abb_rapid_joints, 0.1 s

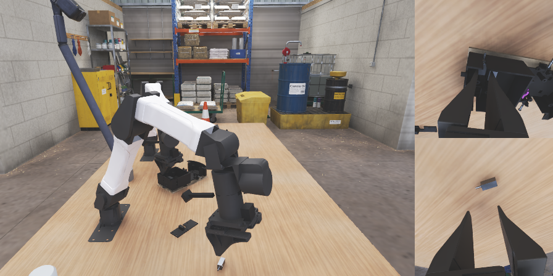R joints -31 28 80 61 90 -1, 402 -507 73, 18 -10 -98, 50 86 1, 40. L joints 68 33 75 71 94 24, 193 -53 60, 6 2 -100, 69 72 6, 17. Camera 368 -1014 498, 0 96 -30, 100 -1 -1
T_ROB_R: MoveAbsJ [-31.3,27.5,80.3,60.6,89.5,-0.9], vmax, fine, tool0;
T_ROB_R: g_MoveTo 39.8;
T_ROB_L: MoveAbsJ [68.2,33.2,75.2,71.3,93.7,24.3], vmax, fine, tool0;
T_ROB_L: g_MoveTo 17.1;

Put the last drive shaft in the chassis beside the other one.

T_ROB_L: MoveAbsJ [68.2,32.5,73.8,72.3,93.6,24.3], vmax, fine, tool0;
